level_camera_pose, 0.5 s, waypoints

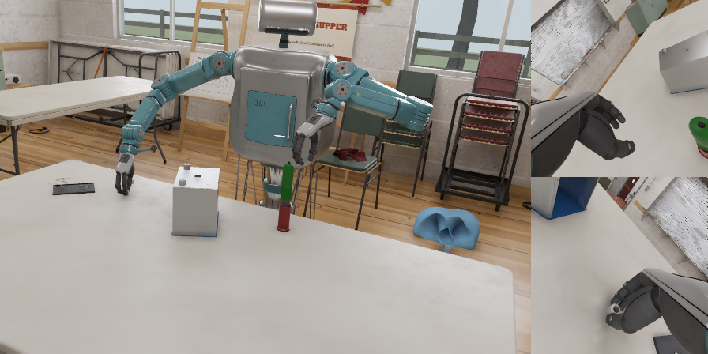R -482 679 1689, 0 100 -1, -18 -1 -98, 15, tips 15 29 124, 22 59 126, 4 59 125. L 147 412 1371, 0 100 1, 72 -1 70, 35, tips 15 -22 125, 21 -72 126, 4 -71 126. Base. Camera 1459, 2 33 94, 100 -7 0
R379670672500600499482499402015t500500500i500500500m500500500 L537603593500600501572499570035t500500500i500500500m500500500 B500500500

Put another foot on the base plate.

R380666672500600499482499402001t501507498i500495499m500499499 L535602593494600507570499571036t500501500i500499500m500499500
